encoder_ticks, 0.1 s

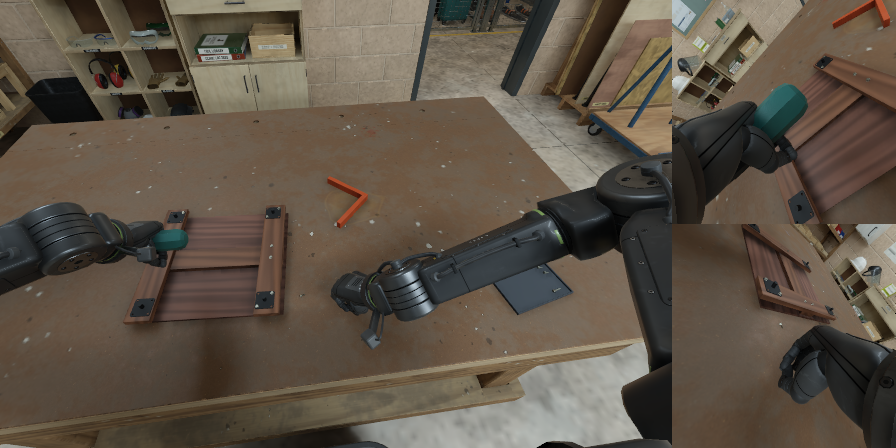R joints 86 40 -125 126 22 -45 76, 391 -64 31, -1 -1 -100, 73 68 -1, 0, tips 11 39 86, 17 39 87, 5 37 62, -8 34 55, -18 33 50. L joints 80 72 -95 121 51 -55 57, 489 270 126, -3 -2 -100, -100 9 3, 0, tips 11 -37 97, 18 -23 94, 6 -33 65, -8 -32 64, -19 -31 63. Torso joints 690. Base. Camera 131 -8 597, 65 -8 -76, -12 -99 0
3029,2507,621,3485,2303,1534,2907,0,11,39,86,17,39,87,5,37,62,-8,34,55,-18,33,50,2962,2865,962,3420,2625,1419,2692,0,11,-37,97,18,-23,94,6,-33,65,-8,-32,64,-19,-31,63,690,0,0,2048

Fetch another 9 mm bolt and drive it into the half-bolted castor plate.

3028,2507,621,3485,2303,1534,2907,4,15,28,91,15,51,91,5,37,62,-8,34,55,-18,33,50,2956,2882,961,3422,2605,1435,2680,0,22,-56,88,21,-6,78,6,-34,59,-9,-34,55,-18,-33,50,690,0,0,2048
